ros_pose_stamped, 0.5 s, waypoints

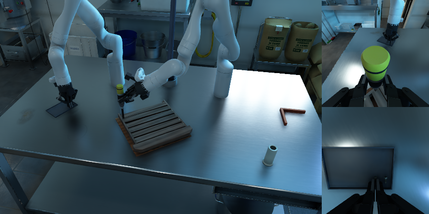R 355 -515 28, 0 0 -100, -88 47 0, 2. L 447 -154 181, 5 -81 -58, -100 -6 0, 31. Camera 1415 218 914, -78 -15 -61, -19 98 0
right_pose: {position: {x: 0.3549, y: -0.5146, z: 0.0280}, orientation: {x: -0.514, y: 0.858, z: -0.001, w: 0.001}}
right_gripper: {position: 0.0016}
left_pose: {position: {x: 0.4470, y: -0.1536, z: 0.1810}, orientation: {x: 0.647, y: -0.610, z: 0.335, w: 0.312}}
left_gripper: {position: 0.0314}

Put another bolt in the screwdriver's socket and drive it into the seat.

right_pose: {position: {x: 0.3552, y: -0.5148, z: 0.0263}, orientation: {x: -0.513, y: 0.858, z: -0.001, w: 0.001}}
right_gripper: {position: 0.0000}
left_pose: {position: {x: 0.4469, y: -0.1512, z: 0.1770}, orientation: {x: 0.648, y: -0.610, z: 0.333, w: 0.312}}
left_gripper: {position: 0.0004}
